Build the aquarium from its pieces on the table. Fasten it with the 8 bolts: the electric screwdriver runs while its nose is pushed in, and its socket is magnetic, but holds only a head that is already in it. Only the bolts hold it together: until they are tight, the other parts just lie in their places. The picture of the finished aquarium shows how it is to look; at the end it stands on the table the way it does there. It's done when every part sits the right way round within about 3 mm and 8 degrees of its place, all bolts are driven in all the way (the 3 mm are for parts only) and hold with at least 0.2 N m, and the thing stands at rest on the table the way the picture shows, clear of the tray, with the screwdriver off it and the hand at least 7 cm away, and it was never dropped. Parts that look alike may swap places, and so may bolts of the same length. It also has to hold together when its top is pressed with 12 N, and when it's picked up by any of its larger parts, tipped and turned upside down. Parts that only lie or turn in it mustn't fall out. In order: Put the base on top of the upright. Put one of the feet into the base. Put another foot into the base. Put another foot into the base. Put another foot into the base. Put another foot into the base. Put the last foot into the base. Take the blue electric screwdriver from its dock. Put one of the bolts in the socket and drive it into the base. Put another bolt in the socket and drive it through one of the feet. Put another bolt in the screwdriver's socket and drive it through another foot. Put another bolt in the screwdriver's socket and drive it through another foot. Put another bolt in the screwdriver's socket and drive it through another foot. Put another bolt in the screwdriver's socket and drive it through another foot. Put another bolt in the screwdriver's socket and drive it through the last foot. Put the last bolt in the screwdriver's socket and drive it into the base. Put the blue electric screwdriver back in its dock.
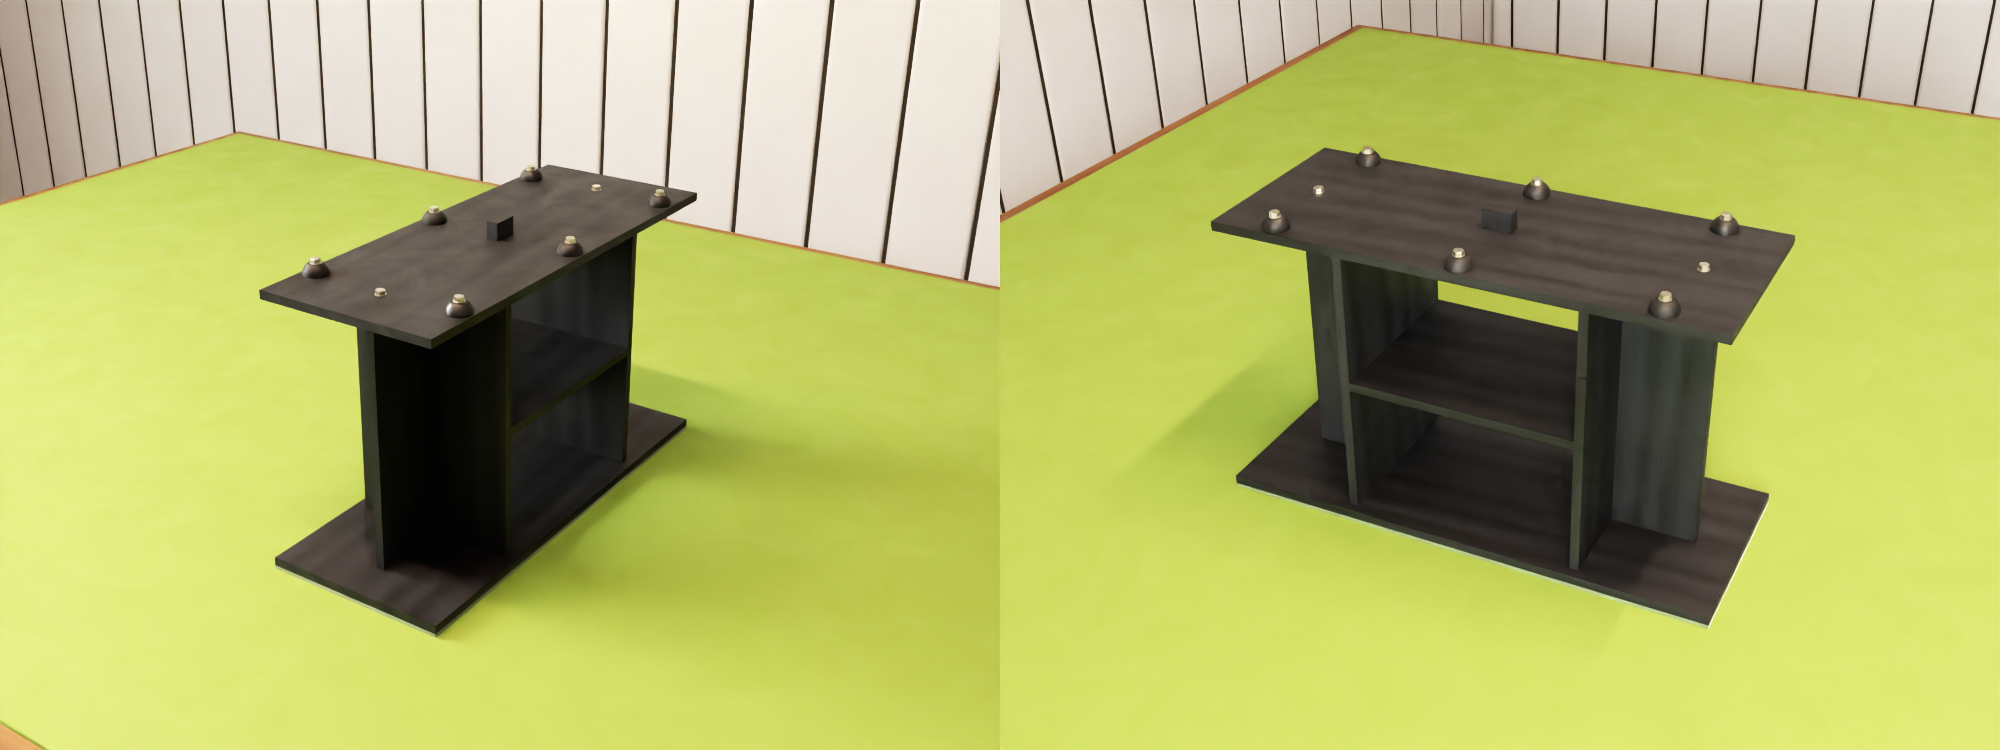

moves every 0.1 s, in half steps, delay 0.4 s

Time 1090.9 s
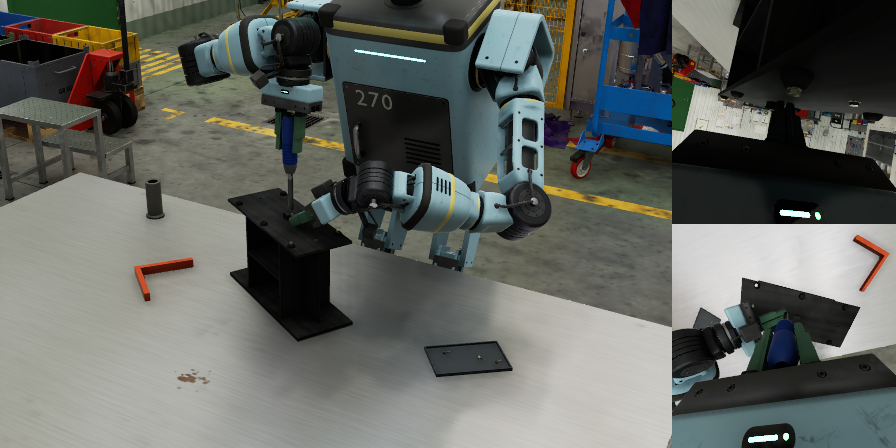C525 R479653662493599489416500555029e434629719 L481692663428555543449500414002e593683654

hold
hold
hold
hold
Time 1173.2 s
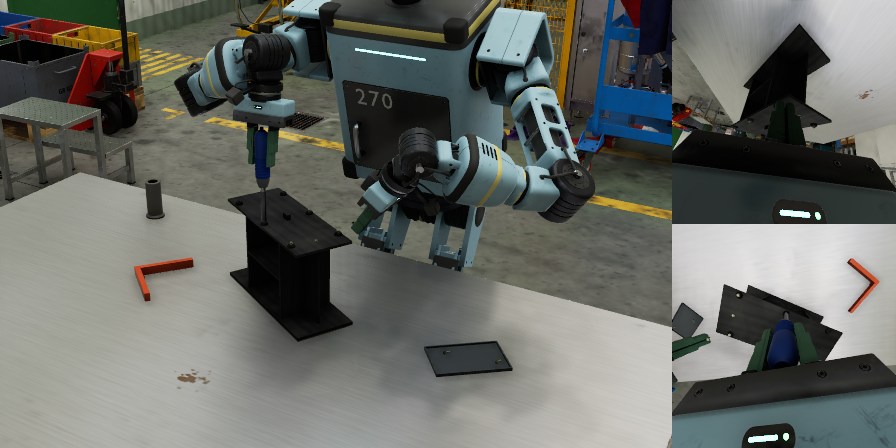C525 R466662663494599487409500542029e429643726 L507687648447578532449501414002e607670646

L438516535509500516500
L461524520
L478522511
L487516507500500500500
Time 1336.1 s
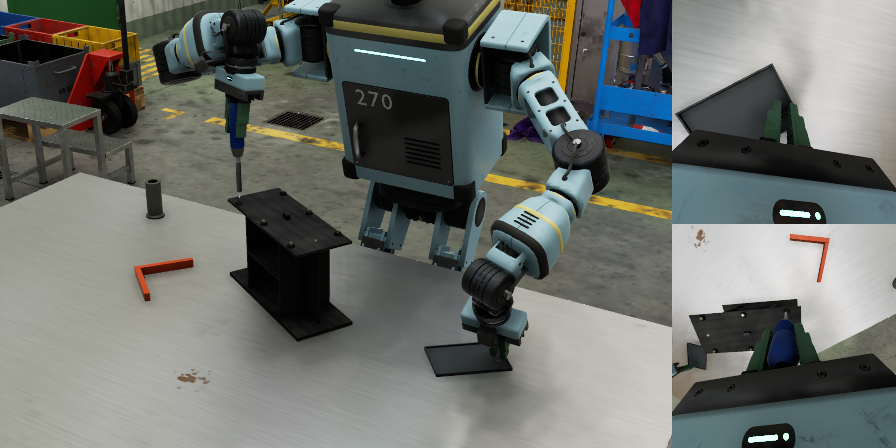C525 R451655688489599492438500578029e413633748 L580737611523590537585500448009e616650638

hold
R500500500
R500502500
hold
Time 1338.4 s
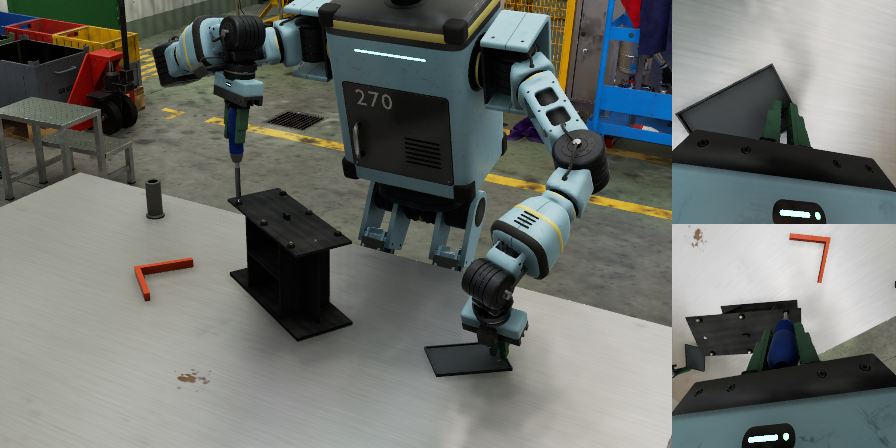C525 R450658688489599492438500578029e413634749 L580737611523590537585500448009e616650638

hold
hold
R498500502
R498502502
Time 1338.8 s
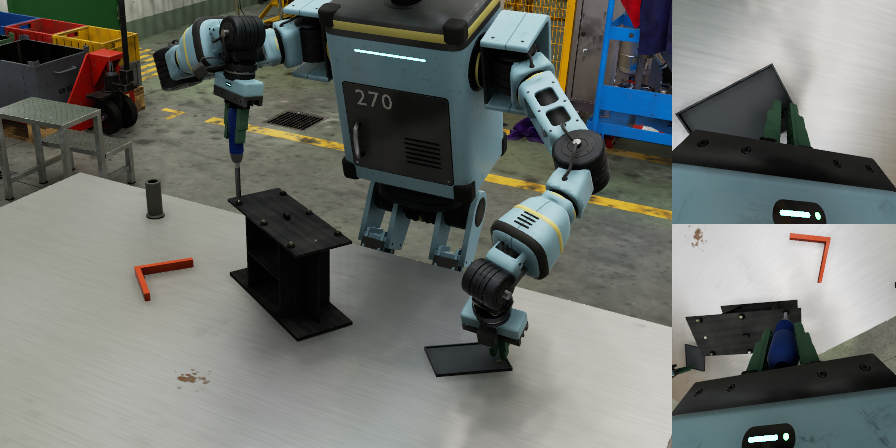C525 R450658688489599492438500578029e414636748 L580737611523590537585500448009e616650638

hold
R500502500
hold
hold
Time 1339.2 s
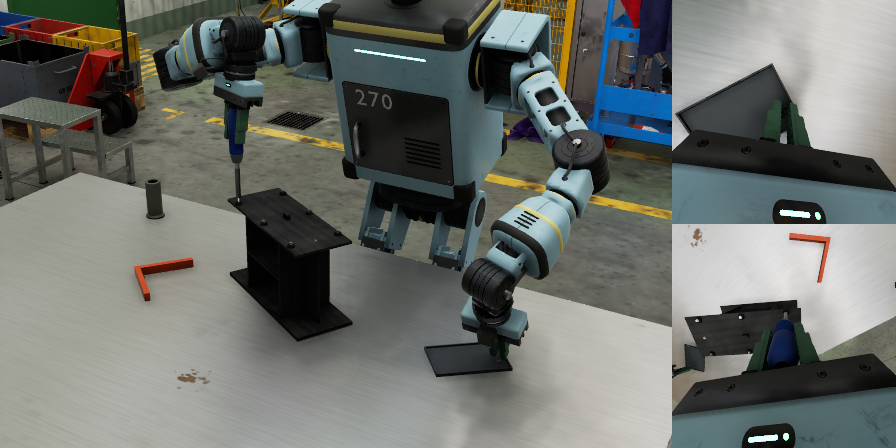C525 R450659688489599492438500578029e413636749 L580737611523590537585500448009e616650638

R500500500
hold
hold
hold
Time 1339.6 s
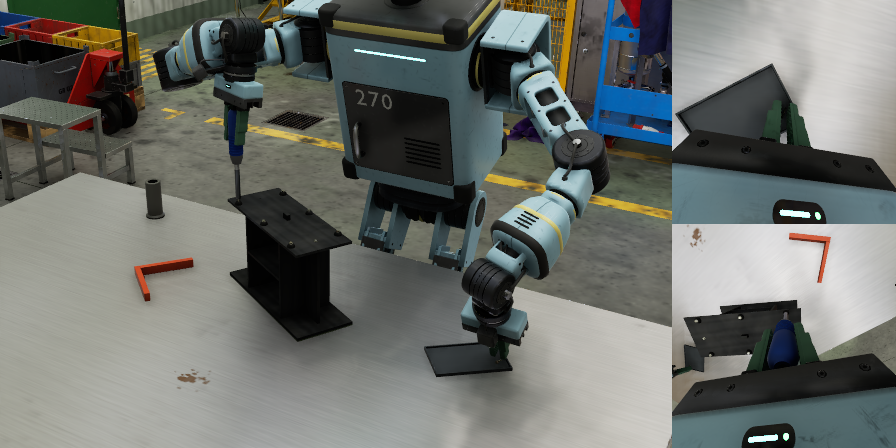C525 R450659688489599492438500578029e413637749 L580737611523590537585500448009e616650638

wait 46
R502500502
R504500501
R506500499
hold
R504500499
R502500500
R500500500
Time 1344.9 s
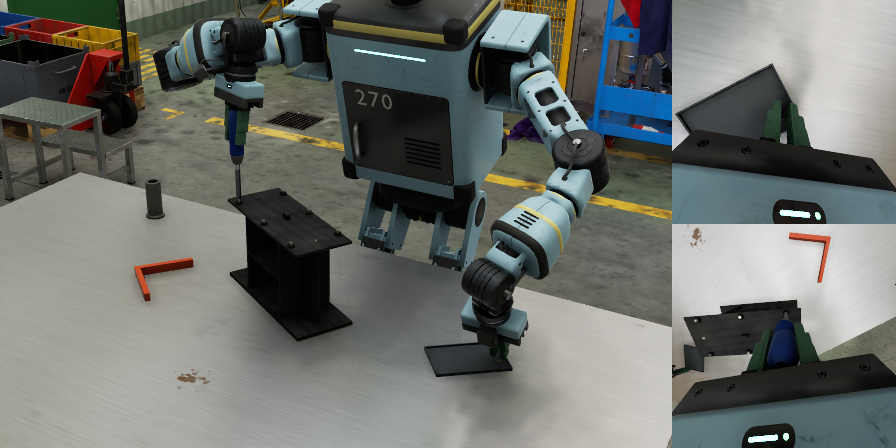C525 R451659688489599492438500578029e414637748 L580737611523590537585500448009e616650638

R496500501
hold
hold
hold
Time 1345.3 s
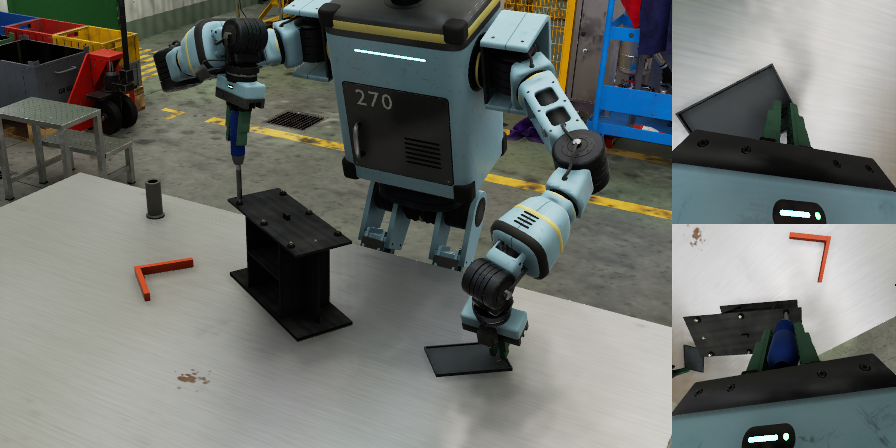C525 R451659688489599492438500578029e414637748 L580737611523590537585500448009e616650638

hold
hold
hold
hold
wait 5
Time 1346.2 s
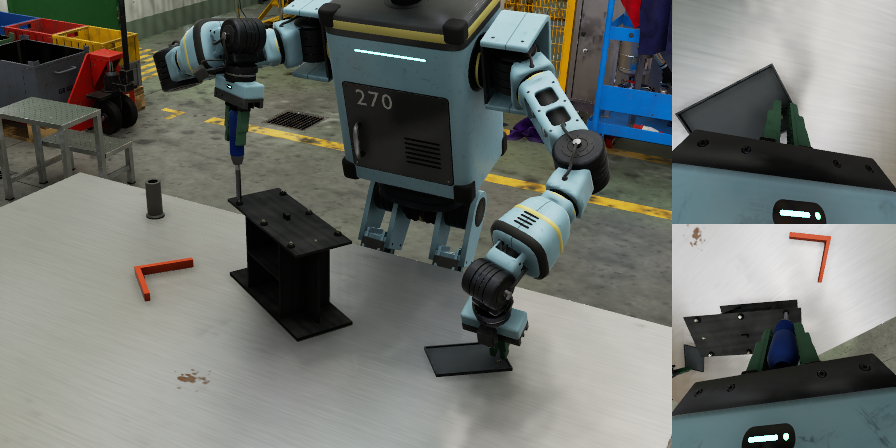C525 R450659688489599492438500578029e414637749 L580737611523590537585500448009e616650638

hold
hold
hold
hold
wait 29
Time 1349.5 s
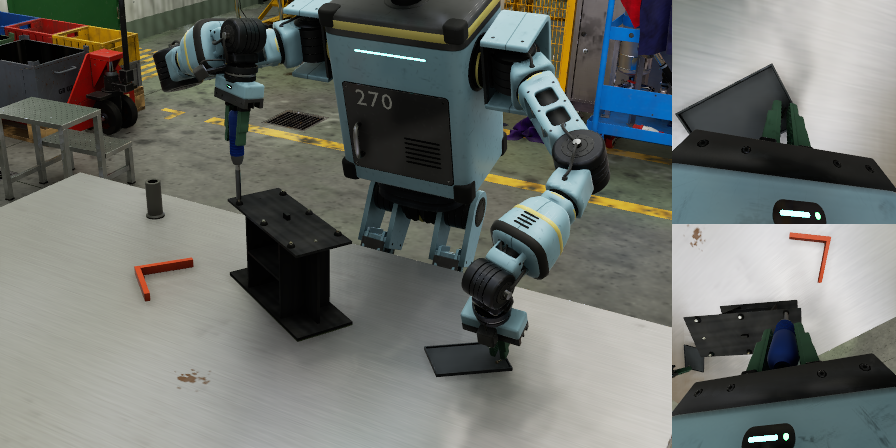C525 R450659688489599492438500578029e414637749 L580737611523590537585500448009e616650638

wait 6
R500504500
R500506500
R500508500
R500510500
hold
hold
hold
hold
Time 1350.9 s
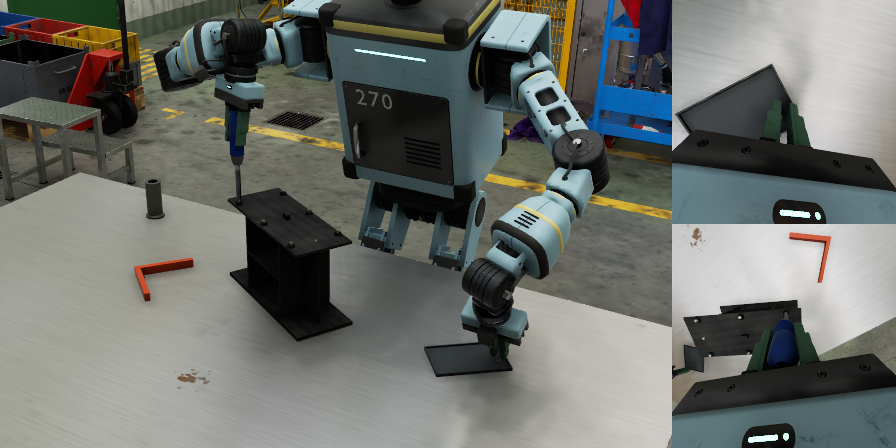C525 R450660688489599492438500578029e414637749 L581737611523590537585500448009e616650638

Re502512500
R500508500
hold
R500508500
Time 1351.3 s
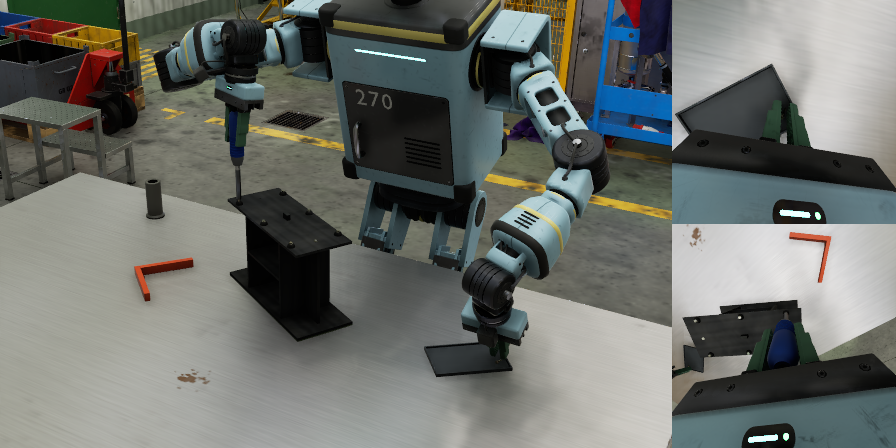C525 R450660688489599492438500578029e413637749 L581737611523590537585500448009e616650638

hold
R500510500
hold
hold
